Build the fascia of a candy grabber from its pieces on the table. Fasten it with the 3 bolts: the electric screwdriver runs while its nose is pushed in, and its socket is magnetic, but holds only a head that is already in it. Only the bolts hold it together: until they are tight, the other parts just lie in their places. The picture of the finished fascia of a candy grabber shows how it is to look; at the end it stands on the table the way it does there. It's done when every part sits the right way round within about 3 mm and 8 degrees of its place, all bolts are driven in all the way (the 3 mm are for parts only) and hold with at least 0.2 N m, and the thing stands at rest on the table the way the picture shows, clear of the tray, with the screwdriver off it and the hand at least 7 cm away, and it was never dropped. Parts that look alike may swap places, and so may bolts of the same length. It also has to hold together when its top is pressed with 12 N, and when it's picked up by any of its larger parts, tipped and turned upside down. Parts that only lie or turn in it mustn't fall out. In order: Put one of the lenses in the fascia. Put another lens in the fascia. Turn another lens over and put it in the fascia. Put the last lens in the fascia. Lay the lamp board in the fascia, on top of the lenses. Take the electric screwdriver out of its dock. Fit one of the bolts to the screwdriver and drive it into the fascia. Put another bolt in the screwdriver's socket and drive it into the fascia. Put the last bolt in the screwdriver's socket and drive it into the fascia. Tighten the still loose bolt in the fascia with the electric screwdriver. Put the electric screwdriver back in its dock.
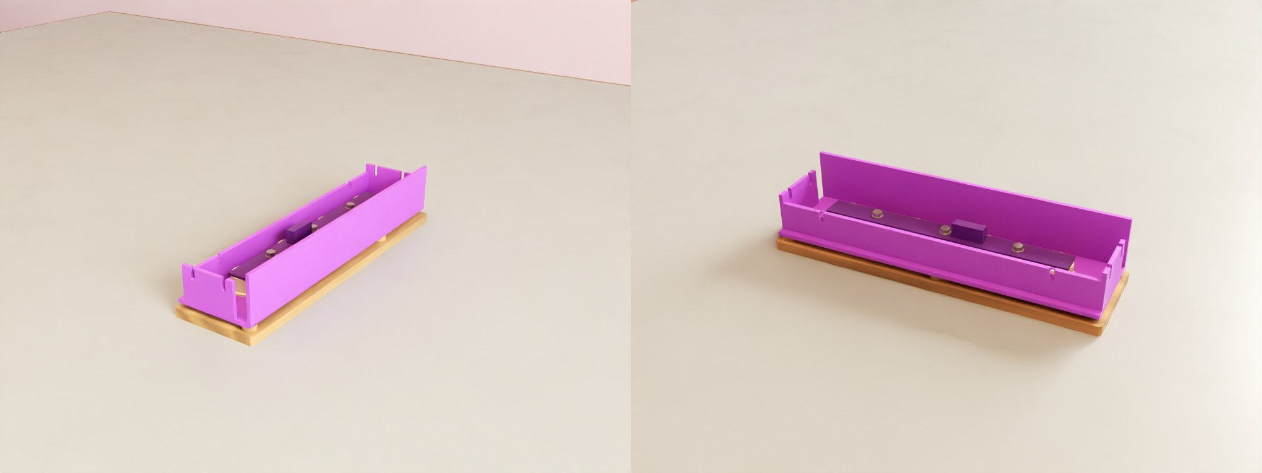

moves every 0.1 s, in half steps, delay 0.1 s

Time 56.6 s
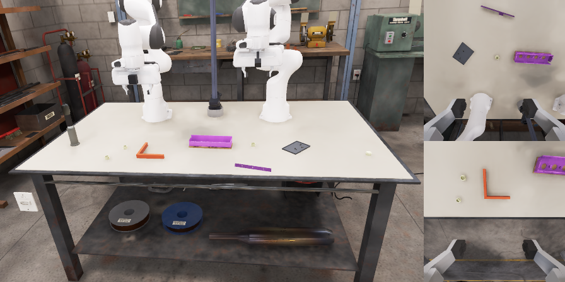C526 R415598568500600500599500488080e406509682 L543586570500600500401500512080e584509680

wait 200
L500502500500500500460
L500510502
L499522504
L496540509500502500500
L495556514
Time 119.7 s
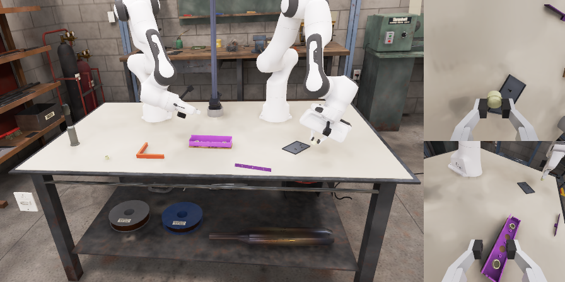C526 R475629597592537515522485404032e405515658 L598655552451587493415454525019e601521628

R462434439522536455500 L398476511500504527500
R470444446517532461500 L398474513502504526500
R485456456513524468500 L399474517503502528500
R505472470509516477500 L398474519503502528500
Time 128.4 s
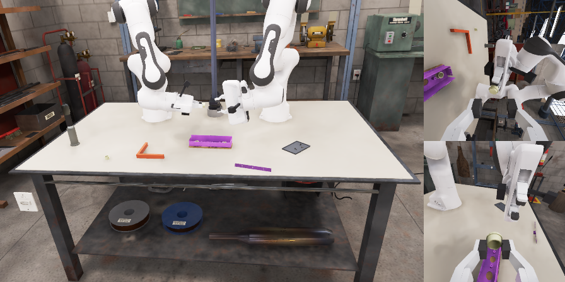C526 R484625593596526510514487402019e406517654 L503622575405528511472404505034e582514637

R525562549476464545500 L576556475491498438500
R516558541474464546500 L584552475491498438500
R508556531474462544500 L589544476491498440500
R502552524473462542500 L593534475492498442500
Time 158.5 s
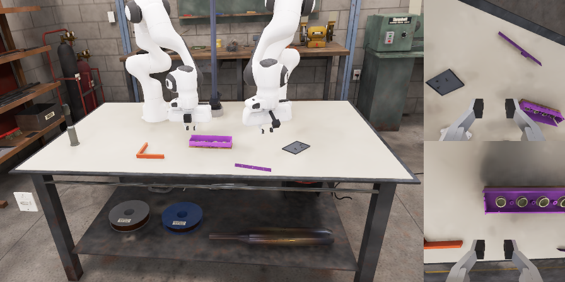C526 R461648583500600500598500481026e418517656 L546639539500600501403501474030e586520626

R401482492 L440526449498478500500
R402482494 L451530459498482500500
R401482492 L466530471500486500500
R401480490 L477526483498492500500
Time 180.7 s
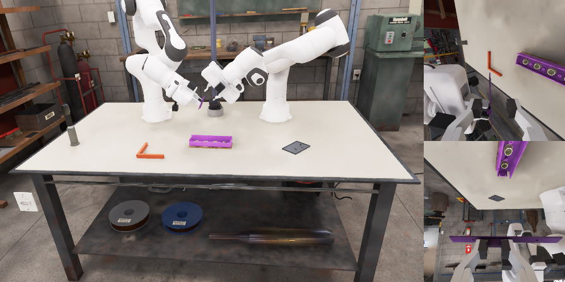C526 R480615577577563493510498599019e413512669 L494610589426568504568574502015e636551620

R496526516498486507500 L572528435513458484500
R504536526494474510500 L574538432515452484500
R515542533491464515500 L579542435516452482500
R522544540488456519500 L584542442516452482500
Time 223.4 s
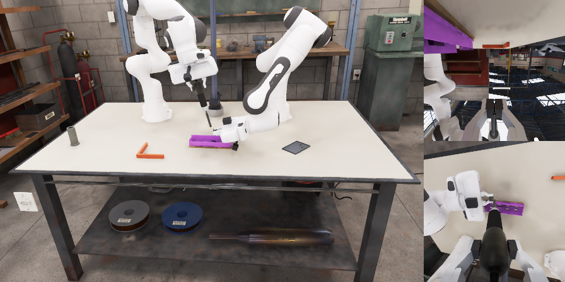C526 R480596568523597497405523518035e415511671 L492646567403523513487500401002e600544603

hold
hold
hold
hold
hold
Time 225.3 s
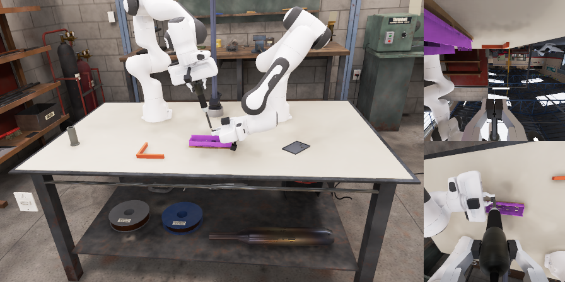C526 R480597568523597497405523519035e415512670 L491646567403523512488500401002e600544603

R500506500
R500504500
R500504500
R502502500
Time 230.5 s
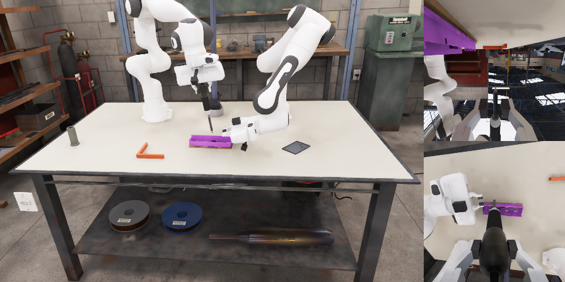C526 R485599567514599498403514519035e419513666 L504647566403523512488500401018e606541607

hold
hold
hold
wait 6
L500500500500502500500
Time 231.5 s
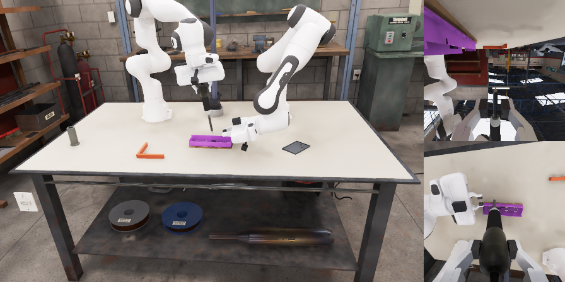C526 R485599567514599498403514519035e419513666 L504647566403523512488500401018e605541607

L509500504498504499500
L519500510493508498496
L532502523484516496500
L543504539476524494500
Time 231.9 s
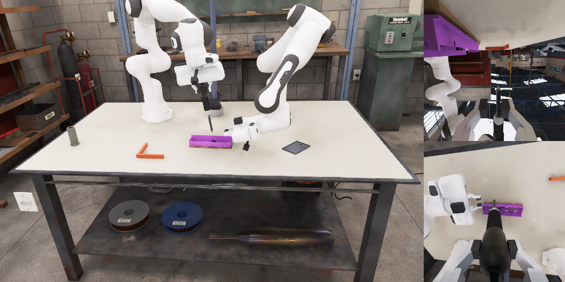C526 R485599567514599498403514519035e419513666 L507647568405525517481495402015e606539609

L558508549467534490500
L568514557459542485500
L574518556457546484500
L577520553457546484500
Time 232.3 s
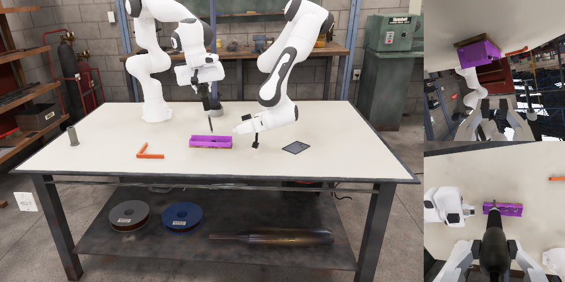C526 R485599567514599498403514519035e419513666 L521650579415541533454471416014e603530616

L583522543456546482500
L587524536456548480500
L593524526458548480500
L596522519458548480500
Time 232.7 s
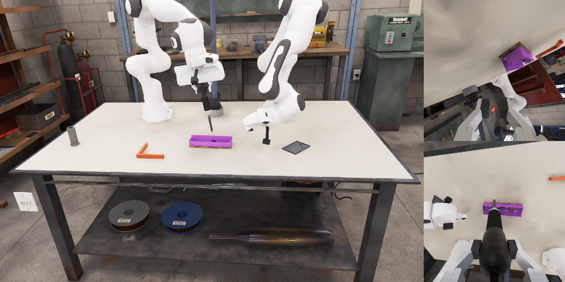C526 R485599567514599498403514519035e419513666 L542655588437566542423456454014e599523625

L596520511457546478500
L597518502457546476500
R507502504500500502500 L601514493457546476500
R515506511501500506500 L604510486459546475500
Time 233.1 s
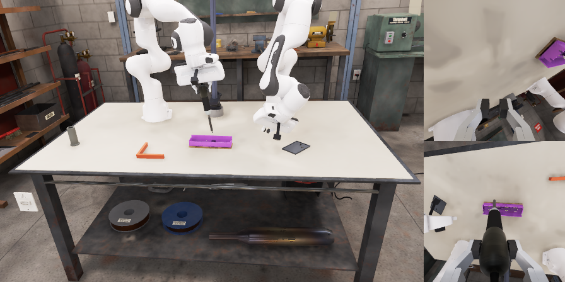C526 R486600567513599499403513519035e419513665 L564659588463586535408461498014e593517633

R531514523503500512500 L604506478459546475500
R543520533504500517500 L600502473458546473500
R560526543506500523500 L595498468460546473500
R567532547505500530500 L590494463463544474500
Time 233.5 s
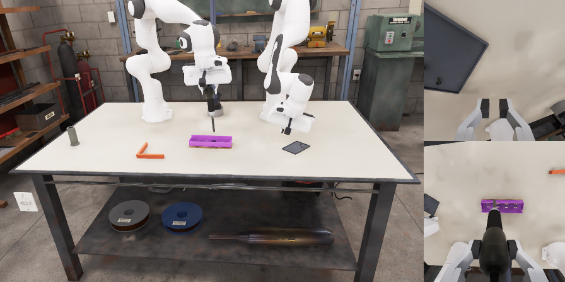C526 R494604573501600502402501520035e423516663 L582659582485597518408480534014e591514638

R569536545503498528500 L574502465468536479500
R561538536502498524500 L555514472475526484500
R543538524502500516500 L531528484485516489500
R529538516502500510500 L516536490490508494500
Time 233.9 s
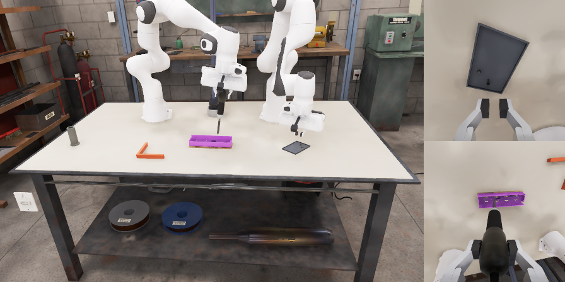C526 R507612581482598504404482519035e433521657 L594662576499600502416498554014e595516635

R515530509 L505534497
R507522504500498502500 L504524499e516516475
L502512500
hold
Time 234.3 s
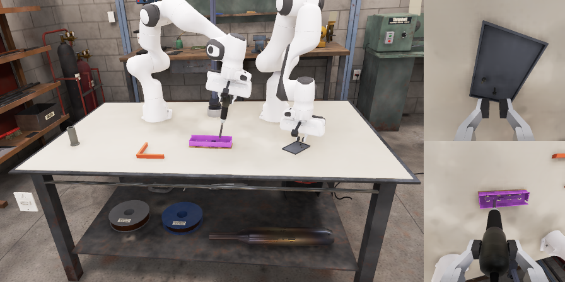C526 R509617582480598504404480518035e435523655 L596667576501600500417500555014e598520629

R500498500
hold
hold
hold
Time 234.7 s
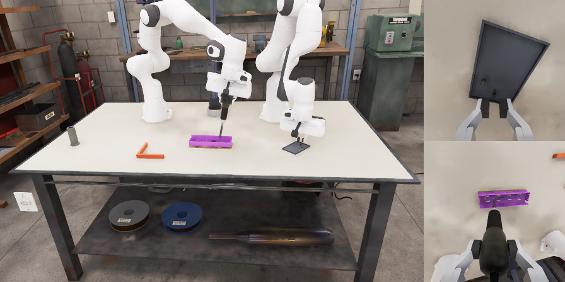C526 R509618582480598504404480518035e435523655 L595667576500600500417500555014e598520629

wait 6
R498502499
R497506497
R497510497
R500508498
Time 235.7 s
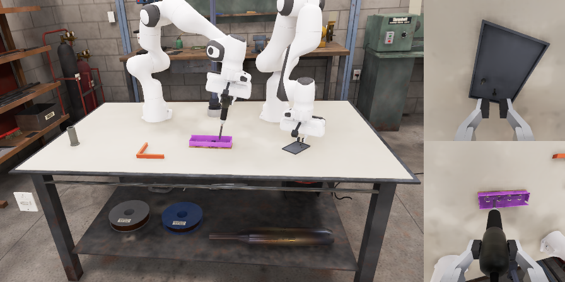C526 R508619582480598504404480518035e436524655 L595667576500600500417500555014e598520629

R500506500
hold
R502502500
hold
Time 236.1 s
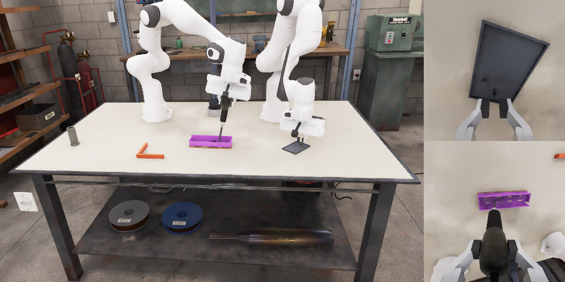C526 R509620582480598504404480518035e436524654 L595667576500600500417500555014e598520629

R502502500
R502500501
R502500501
R504498499
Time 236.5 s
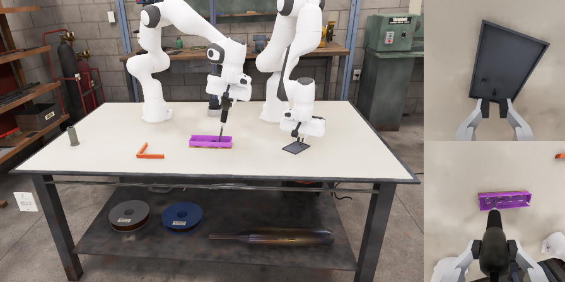C526 R509621582480598504404480518035e436524654 L595667576500600500417500555014e598520629

R504498499
hold
R502500501
hold
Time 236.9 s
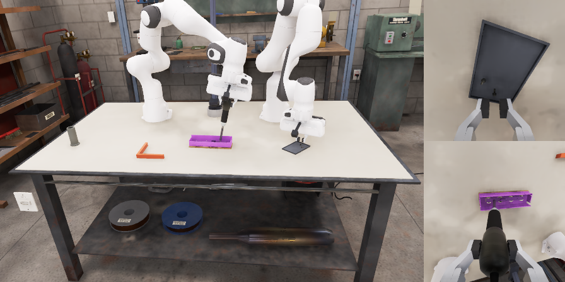C526 R510621582480598504404480518035e436525654 L595667576500600500417500555014e598520629

R500498502
R499498502
R497498503
R496500501
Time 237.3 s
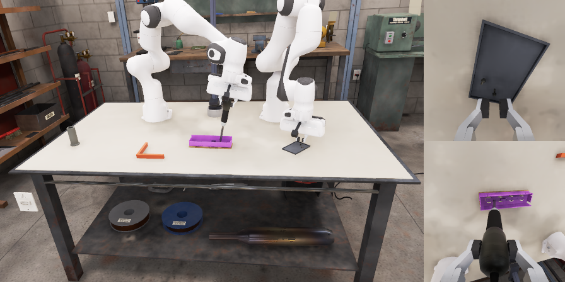C526 R509621582480598504404480518035e436524654 L595667576500600500417500555014e598520629

R498500500
hold
hold
hold
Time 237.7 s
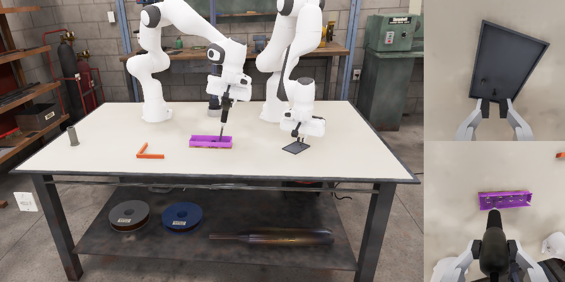C526 R509621582480598504404480518035e436524654 L595667576500600500417500555014e598520629

R500498500
hold
hold
hold
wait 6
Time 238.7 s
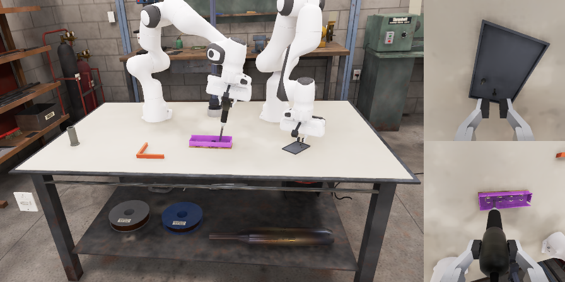C526 R509621582480598504404480518035e436524654 L595667576500600500417500555014e598520629

hold
hold
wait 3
R498498500
R498500500
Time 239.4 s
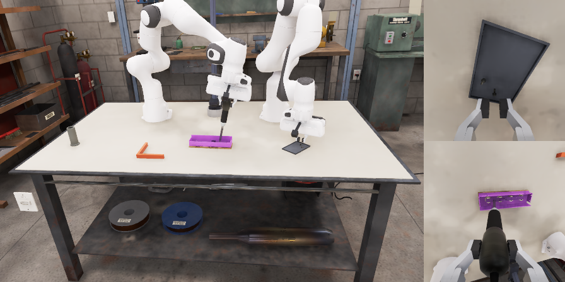C526 R509621582480598504404480518035e436524654 L595667576500600500417500555014e598520629

hold
R500500500
R500500498
R501500498
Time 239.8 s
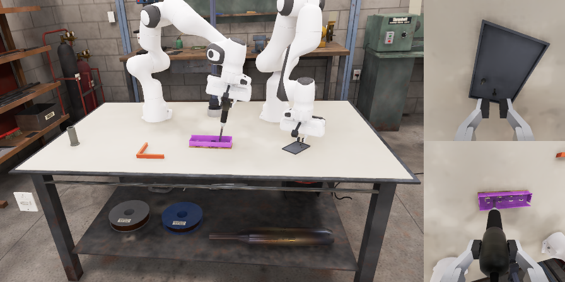C526 R509621582480598504404480518035e436524654 L595667576500600500417500555014e598520629

R502500500
hold
R504498501
R504498499
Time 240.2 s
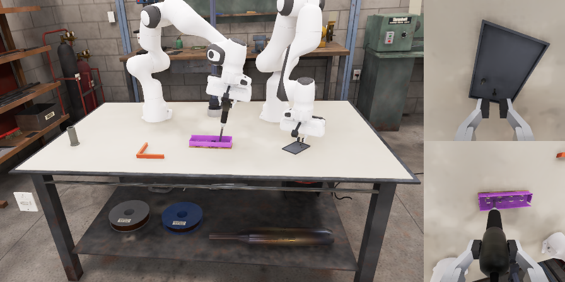C526 R509622582480598504404480518035e436525654 L595667576500600500417500555014e598520629

hold
hold
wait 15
R498496500
hold
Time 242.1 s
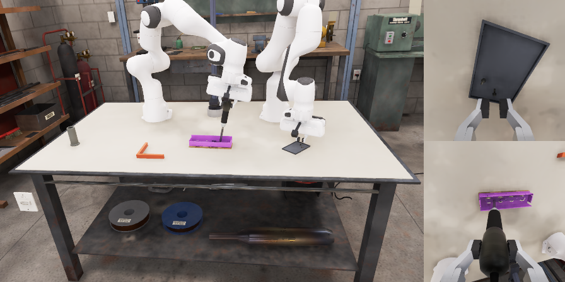C526 R509622582480598504404480518035e436525654 L595667576500600500417500555014e598520629

R498496500
R498496500
hold
R498498500
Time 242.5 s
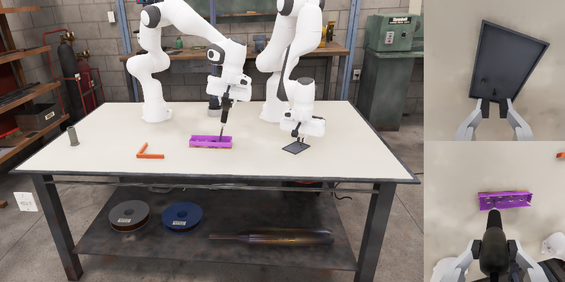C526 R509621582481598504404480518035e436524654 L595667576500600500417500555014e598520629

R498500500
R500502498
hold
R502502500
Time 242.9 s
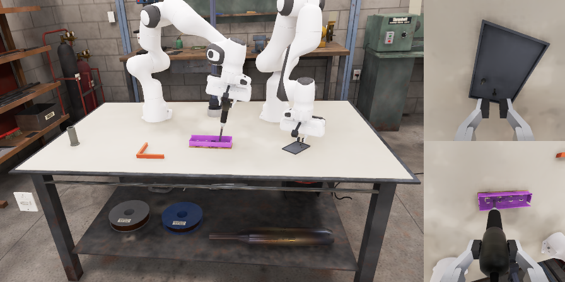C526 R509622582480598504404480518035e436524654 L595667576500600500417500555014e598520629

hold
hold
R502498500
hold
hold
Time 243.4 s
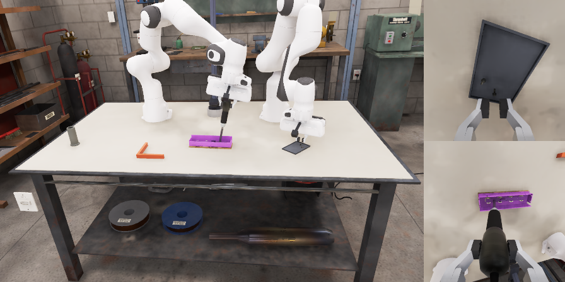C526 R509622582480598504404480518035e436525654 L595667576500600500417500555014e598520629

hold
hold
hold
hold
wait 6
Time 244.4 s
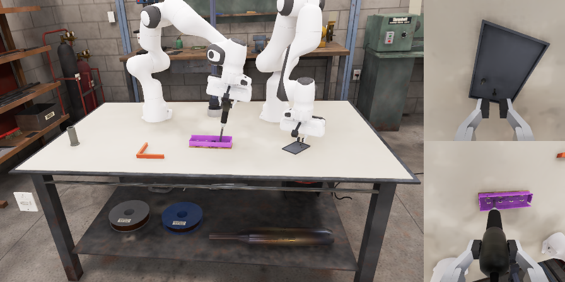C526 R509622582480598504404480518035e436525654 L595667576500600500417500555014e598520629

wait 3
R498498500
R494498501500502498500
R490496502499502494500
R484496502498500490500
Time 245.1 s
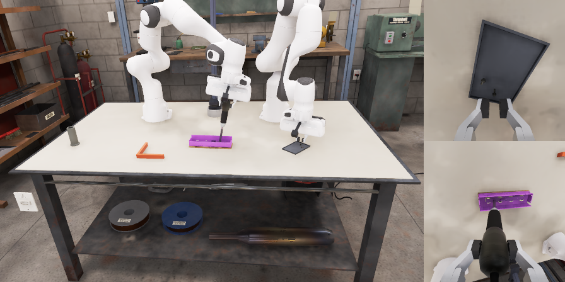C526 R508622582483598504404482519035e435523655 L595667576500600500417500555014e598520629

R480496503497498488500
R476496504499500488500
R477498506499500486500
R476498504497500486500
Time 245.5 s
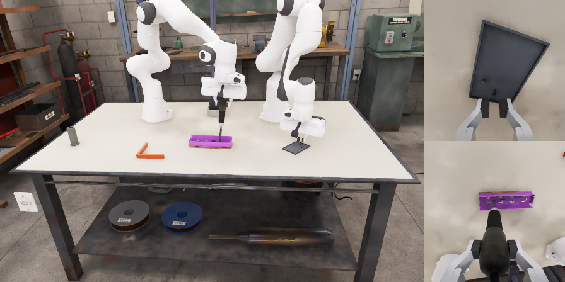C526 R504621583492600502402492519035e430519658 L595667576500600500417500555014e598520629

R480498503497500488500
R484498504498502492500
R488498503
R494498501500500500500
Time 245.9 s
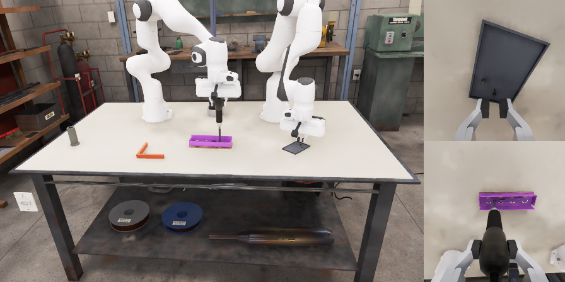C526 R500621584499600500402499520035e427517661 L595667576500600500417500555014e598520629

hold
hold
hold
hold
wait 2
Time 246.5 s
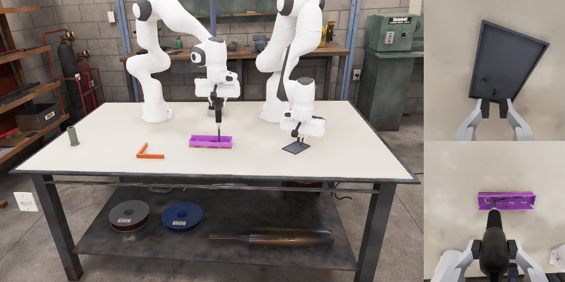C526 R500621584499600500402499519035e427517661 L595667576500600500417500555014e598520629

hold
hold
R500498500500500498500
hold
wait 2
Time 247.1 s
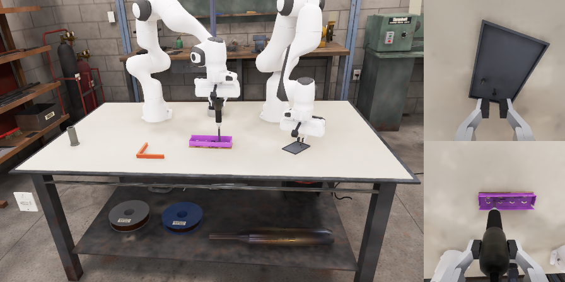C526 R500621584500600500402500519035e426517662 L595667576500600500417500555014e598520629

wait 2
R502496500
R502492500
R502486501
R506484500501500504500
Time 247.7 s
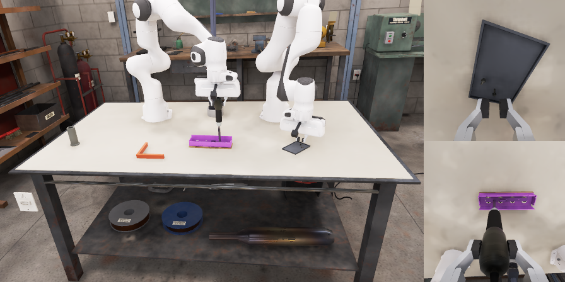C526 R500620584500600500402500519035e426517662 L595667576500600500417500555014e598520629

R516484498503500512500
R526488496504500517500
R532490496503500522500
R532496496503500520500
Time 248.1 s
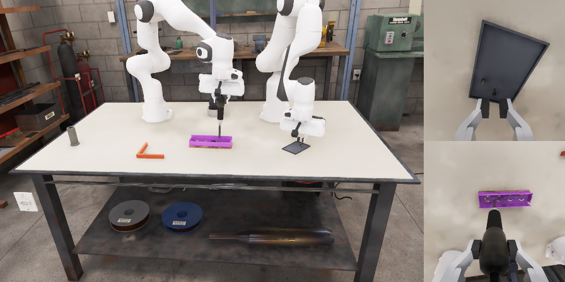C526 R505617583487599503403487520035e431520658 L595667576500600500417500555014e598520629

R530498495502498516500
R519500495503500512500
hold
hold
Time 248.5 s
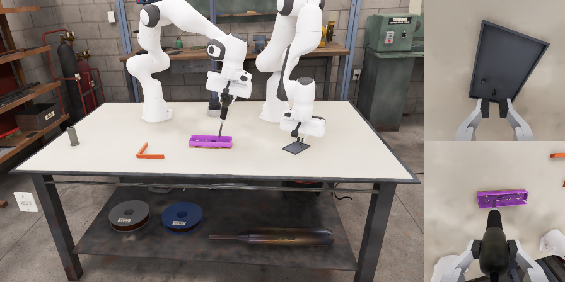C526 R509617582479598504404478519035e436524654 L595667576500600500417500555014e598520629

hold
hold
hold
hold
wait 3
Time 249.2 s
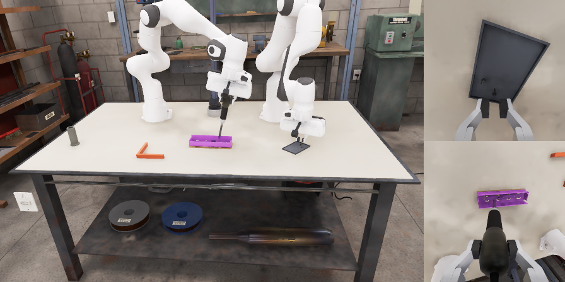C526 R509617582479598504404478519035e435524655 L595667576500600500417500555014e598520629

hold
hold
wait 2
R501502498
R499506496
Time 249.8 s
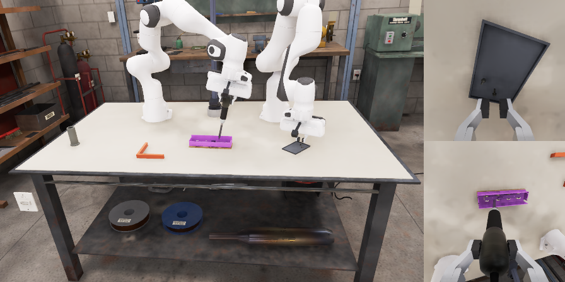C526 R509617582479598504404479519035e436524654 L595667576500600500417500555014e598520629

R499510496
R499510496
R500508498
R500504498
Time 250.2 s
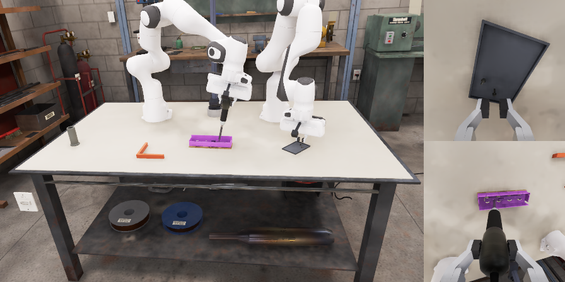C526 R509620582479598504404478519035e436525653 L595667576500600500417500555014e598520629

R500502500
R500502500
hold
R500500500
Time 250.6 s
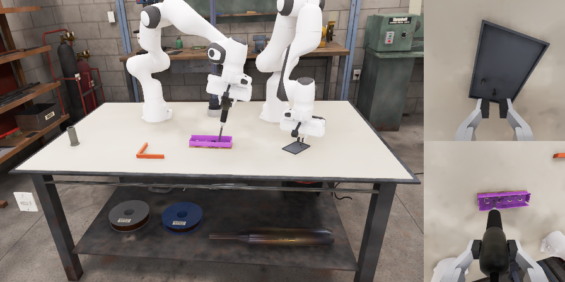C526 R509621581479598504404478519035e436525653 L595667576500600500417500555014e598520629

R502500500
R504500499
R504498499
R504498499
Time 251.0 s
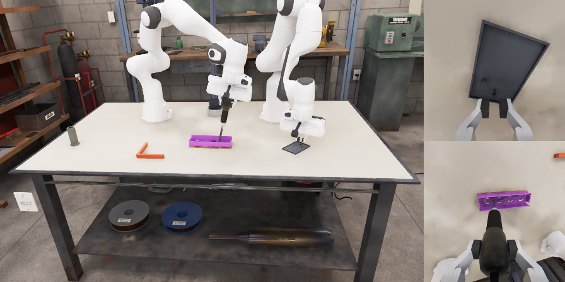C526 R509621581479598504404478519035e437525653 L595667576500600500417500555014e598520629

hold
hold
R502498501
R500498502
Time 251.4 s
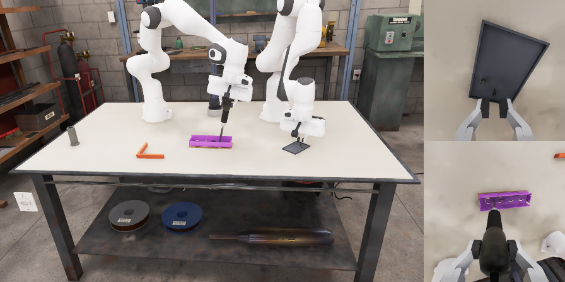C526 R510621581479598504404478519035e437525653 L595667576500600500417500555014e598520629

R500500502
hold
hold
hold
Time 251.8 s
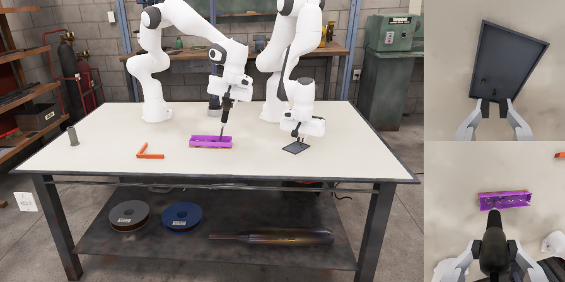C526 R510621582479598504404478519035e437525653 L595667576500600500417500555014e598520629

hold
hold
hold
hold
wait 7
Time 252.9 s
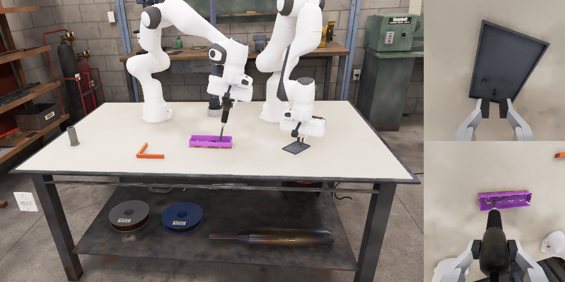C526 R510621582479598504404478519035e437525653 L595667576500600500417500555014e598520629

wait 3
R499500502
hold
R498500500
R500500498
hold
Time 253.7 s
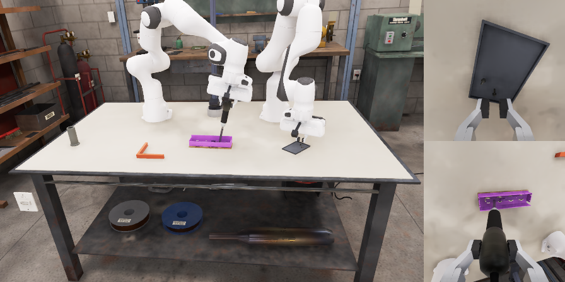C526 R509622582479598504404479519035e437525653 L595667576500600500417500555014e598520629

R502500500
hold
R502500501
hold
